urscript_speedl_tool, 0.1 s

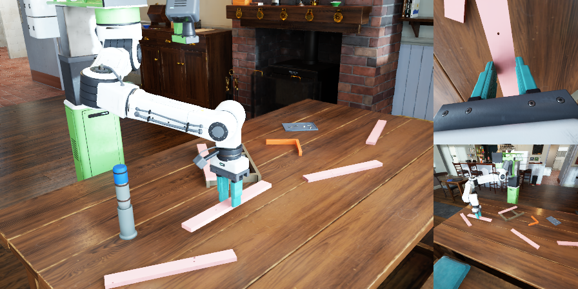R 18 528 959, 0 100 0, -71 0 70, 34. Base. Camera 625, -1 36 93, 100 3 0

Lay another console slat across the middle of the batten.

speedl(in_tool([-0.095, 0.068, -0.015, -0.01, 0.04, -1.08]), a=5)
rq_move(254)
set_base([0.000, 0.000, 0.00])
